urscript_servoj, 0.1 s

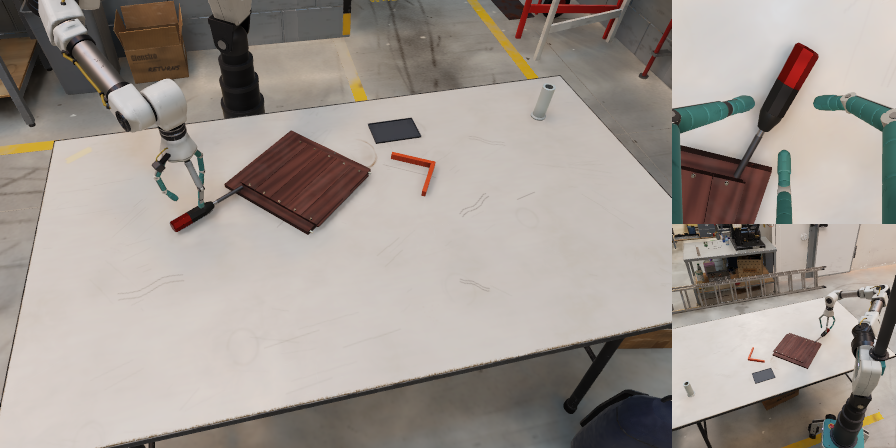R joints 63 116 -85 95 -78 66 5, 235 -664 836, 0 0 -100, -88 47 0, 71, tips 0 -42 200, 36 21 200, -36 21 200. Torso joints 306. Base. Camera 903 -1390 1783, -23 61 -76, 93 36 1
servoj([1.1020, 2.0302, -1.4869, 1.6572, -1.3611, 1.1523, 0.0801])
rq_move(152)
set_thumb([0.000, -0.042, 0.200])
set_index([0.036, 0.021, 0.200])
set_middle([-0.036, 0.021, 0.200])
set_torso([0.306])
set_base([0.000, 0.000, 0.0000])

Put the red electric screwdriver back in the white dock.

servoj([1.0999, 2.0242, -1.5016, 1.6588, -1.3700, 1.1296, 0.0868])
rq_move(153)
set_thumb([0.000, -0.041, 0.200])
set_base([0.000, 0.000, -0.0001])
